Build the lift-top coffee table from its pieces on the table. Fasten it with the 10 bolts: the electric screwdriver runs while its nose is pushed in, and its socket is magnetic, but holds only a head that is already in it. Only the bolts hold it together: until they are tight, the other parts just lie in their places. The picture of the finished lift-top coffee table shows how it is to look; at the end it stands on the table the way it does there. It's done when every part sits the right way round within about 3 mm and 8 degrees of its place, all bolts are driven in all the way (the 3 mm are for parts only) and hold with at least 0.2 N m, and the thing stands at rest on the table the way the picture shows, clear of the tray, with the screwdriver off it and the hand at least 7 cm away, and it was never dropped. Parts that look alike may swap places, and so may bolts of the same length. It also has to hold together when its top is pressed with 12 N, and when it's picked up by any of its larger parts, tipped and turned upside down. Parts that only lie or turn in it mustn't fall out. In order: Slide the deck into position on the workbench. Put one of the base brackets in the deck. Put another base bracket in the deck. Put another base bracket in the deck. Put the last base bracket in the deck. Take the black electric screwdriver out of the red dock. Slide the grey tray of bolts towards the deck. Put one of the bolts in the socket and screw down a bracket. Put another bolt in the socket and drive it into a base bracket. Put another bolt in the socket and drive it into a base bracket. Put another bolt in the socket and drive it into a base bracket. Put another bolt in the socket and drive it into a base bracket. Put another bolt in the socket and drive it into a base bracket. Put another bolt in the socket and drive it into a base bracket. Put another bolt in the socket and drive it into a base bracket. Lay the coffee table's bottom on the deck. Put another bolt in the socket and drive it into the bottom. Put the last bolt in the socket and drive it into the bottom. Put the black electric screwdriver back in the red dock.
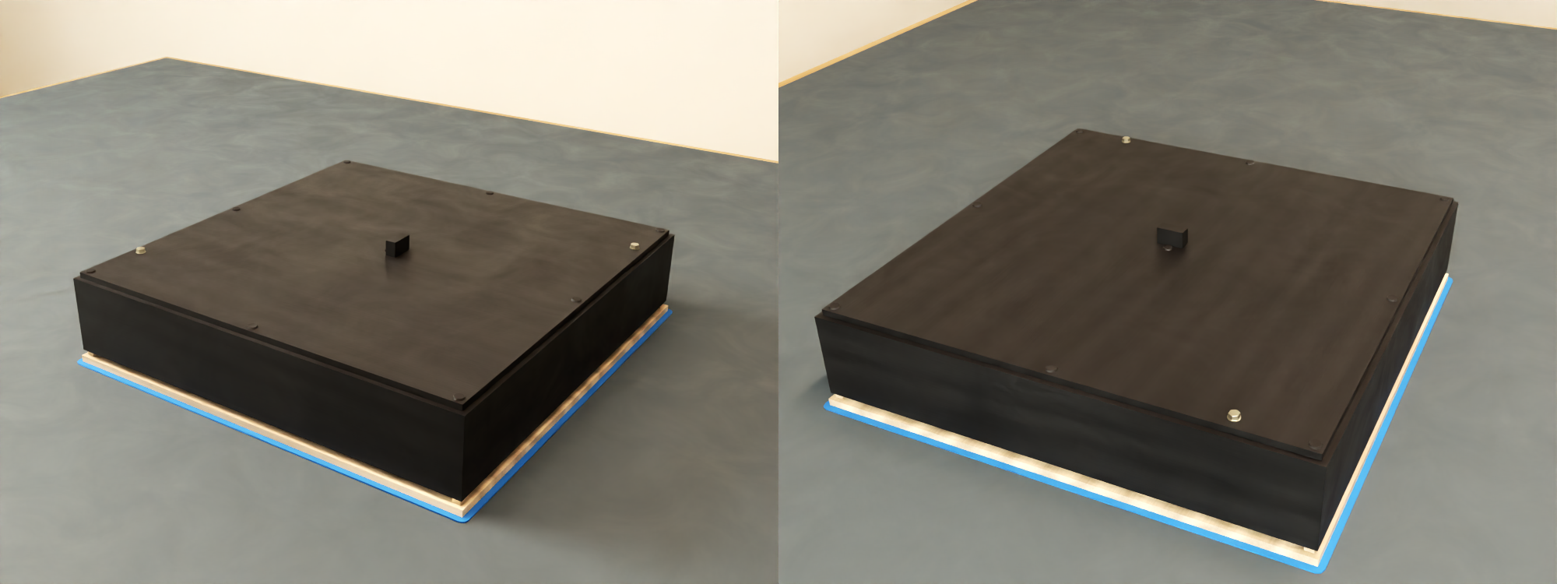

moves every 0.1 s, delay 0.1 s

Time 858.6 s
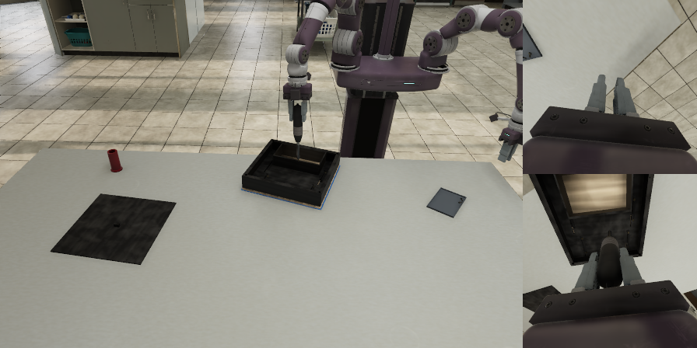C534 R529656570504599489593492465035e561557620 L729692558500600499590501544018e713575590

R451496518506527503500
R457500516505523503500
R467506512504518502500 L500499501
R478513507503512501500
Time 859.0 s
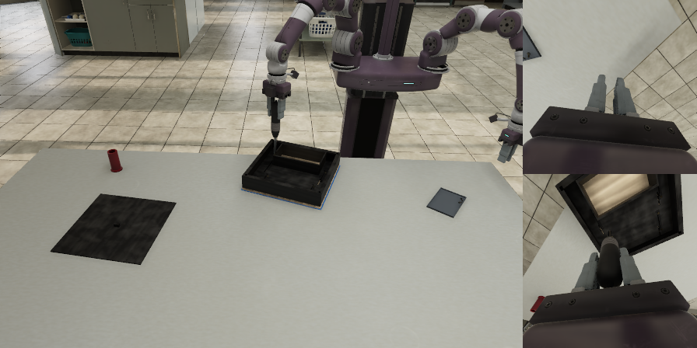C534 R510655576499600497575499434035e553560620 L729693558500600499590501544018e713575590

R488520503503507500500
R494523501
R498520500501500499500
R499514501
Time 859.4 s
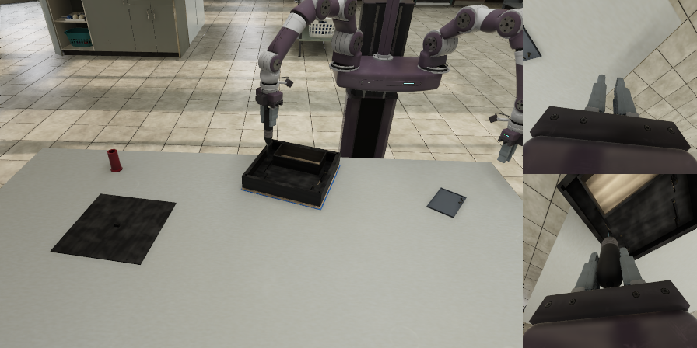C534 R505664577499600501569501428035e547566617 L729693558500600499590500544018e713575590

R500506501500500500500
hold
hold
hold
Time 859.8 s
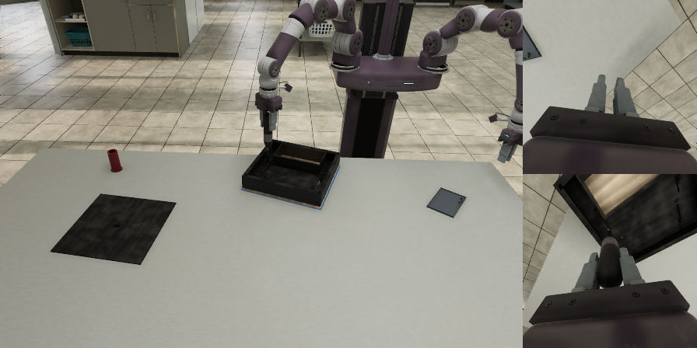C534 R505667577500600501569501428035e546569616 L729693558500600499590500544018e713575590

hold
hold
R500498501
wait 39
R501499501
R501503501
R501507500
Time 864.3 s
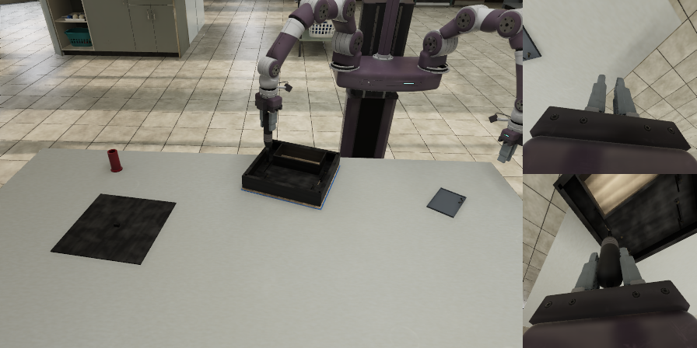C534 R505668577500600501570501428035e545569616 L729693558500600499590500544018e713575590

R501509500
R502509500
R501507501
R501503501
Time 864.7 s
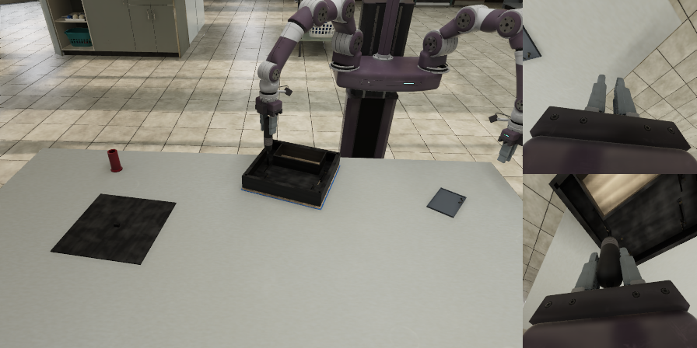C534 R505672577500600501569501428035e545572615 L729693558500600499590500544018e713575590

R500500501
R501499501
R501499501
R501500502
